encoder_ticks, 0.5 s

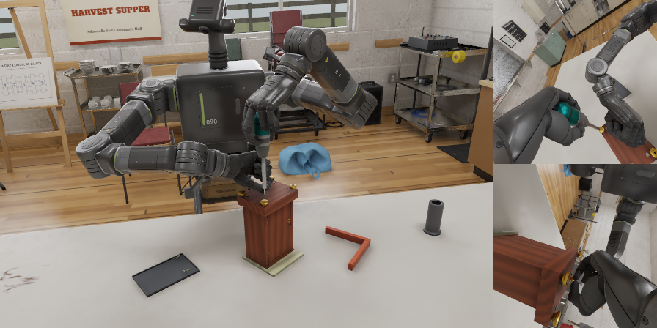R joints 78 27 -74 88 130 -56 -134, 476 86 209, 37 79 -49, -91 42 -1, 0, tips 18 38 106, 19 56 107, 6 45 70, -10 40 63, -22 40 56. L joints 92 24 -47 85 85 -91 -4, 527 59 364, 2 -4 -100, -47 88 -5, 28, tips 16 -27 124, 24 -69 125, 7 -70 125, -11 -42 56, -22 -42 51. Torso joints 247. Base. Camera 1331 -71 654, -91 10 -40, 13 99 -5
2939,2350,1208,3050,3524,1416,527,0,18,38,106,19,56,107,6,45,70,-10,40,63,-22,40,56,3090,2325,1509,3013,3016,1008,1999,28,16,-27,124,24,-69,125,7,-70,125,-11,-42,56,-22,-42,51,247,0,0,2048

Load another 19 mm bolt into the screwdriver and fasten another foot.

2948,2346,1187,3044,3533,1420,523,0,18,38,106,19,56,107,6,45,73,-10,40,66,-21,39,59,3080,2331,1505,3026,3002,1017,2017,12,18,-42,120,23,-61,123,7,-62,122,-11,-43,56,-21,-41,52,246,0,0,2048
